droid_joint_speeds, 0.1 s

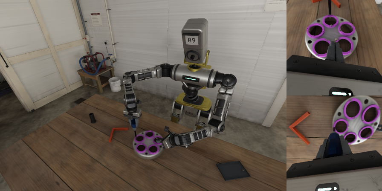R joints 85 47 -87 92 87 -90 30, 486 -241 171, 0 0 -100, -25 97 0, 33. L joints 32 3 -28 79 65 -80 108, 468 -61 88, -3 -80 -60, -98 14 -14, 2. Torso joints 405. Base. Camera 1021 246 854, -68 -50 -54, -55 83 -7

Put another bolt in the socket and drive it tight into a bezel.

[0.00, 0.00, 0.00, 0.01, 0.00, 0.00, 0.01, 0.79, 0.01, -0.31, 0.03, -0.45, -0.02, 0.27, 0.14, 1.00, 0.000, 0.000, 0.000, 0.00]
